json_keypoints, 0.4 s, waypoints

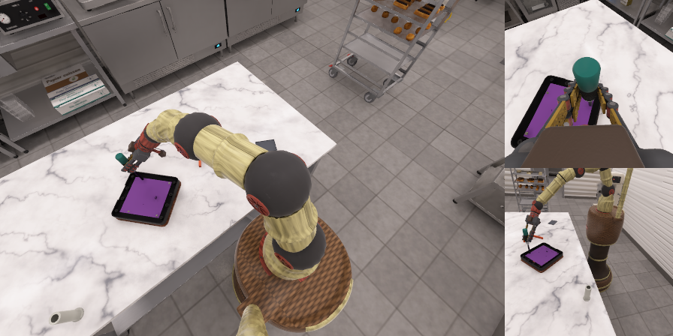R 756 289 187, 34 61 -71, 87 -49 -1, 33. Base. Camera 30 153 1041, 38 -30 -88, -62 -78 0
{"arm": {"points": [715.0, 215.1, 272.5, 732.9, 302.0, 187.4, 779.5, 275.6, 187.1]}, "base": [0.0, 0.0, 0.000]}

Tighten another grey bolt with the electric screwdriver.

{"arm": {"points": [714.1, 215.4, 268.5, 737.9, 298.8, 183.2, 772.9, 278.9, 183.1]}}
